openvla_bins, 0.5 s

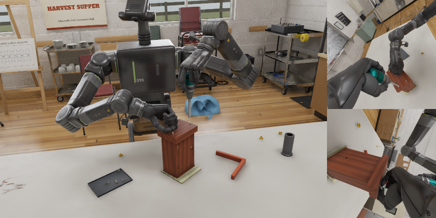R 37 83 952, 61 68 -40, 73 -30 61, 0, tips 17 38 105, 19 56 107, 7 43 72, -10 40 64, -21 39 58. L 97 -81 943, 2 93 37, 79 -24 57, 26, tips 16 -27 124, 24 -69 125, 6 -69 125, -10 -43 56, -22 -42 51. Base. Camera 654, -5 -92 -40

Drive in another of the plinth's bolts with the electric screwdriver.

128 128 128 128 128 128 0 128 128 128 128 128 128 128 128 128 128 128 128 128 128 128 129 134 130 128 128 128 30 128 128 128 128 128 128 128 128 128 128 128 128 128 128 128 128 128 128
